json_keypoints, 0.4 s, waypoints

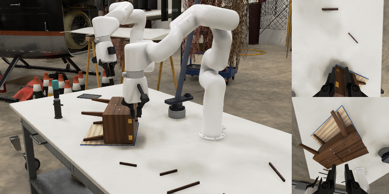R 384 -79 302, 0 32 -95, -97 -25 -8, 20. L 472 282 201, -1 0 -100, 98 -20 -1, 20. Camera 1191 1366 635, -56 -78 -27, -81 58 -2
{"right": {"points": [384.4, -117.9, 416.1, 403.1, -74.6, 304.0, 364.8, -84.4, 300.8]}, "left": {"points": [472.7, 281.9, 320.9, 491.5, 278.0, 200.8, 452.5, 285.8, 201.0]}}

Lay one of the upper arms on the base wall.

{"right": {"points": [388.5, -113.4, 406.0, 407.9, -64.7, 296.3, 369.3, -56.2, 300.4]}, "left": {"points": [513.8, 333.4, 268.7, 533.4, 340.0, 148.8, 495.8, 327.0, 148.6]}}
